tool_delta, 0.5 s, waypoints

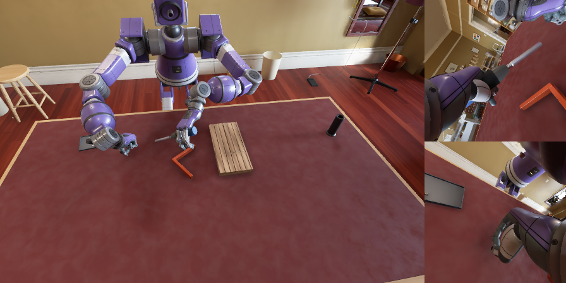R -371 771 652, 1 100 -1, 21 0 98, 0, tips 18 40 106, 19 53 106, 7 45 62, -10 43 56. L -81 644 582, 19 84 -51, 62 29 73, 0, tips 19 -67 115, 22 -74 125, 5 -43 121, -13 -61 121. Base. Camera 789, 1 73 68, 100 -2 0

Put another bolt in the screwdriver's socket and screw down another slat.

R500500500500500500500t500506497i500497499r500501500 L500500499500500500500t503476481i499510498m500506497 B500500500
